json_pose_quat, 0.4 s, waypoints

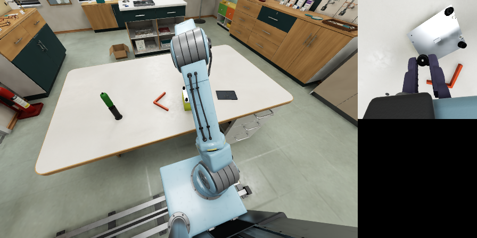R 605 -125 988, -17 -26 -95, -87 49 2, 16. Base. Camera 9 163 1407, 55 -17 -81, -30 -95 0
{"arm": {"position": [0.605, -0.125, 0.988], "rotation": [0.139, 0.500, -0.852, 0.069], "gripper": 0.016}, "base": [0.000, 0.000, 0.000]}

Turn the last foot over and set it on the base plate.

{"arm": {"position": [0.614, -0.154, 0.913], "rotation": [0.263, 0.498, -0.814, 0.147], "gripper": 0.000}}
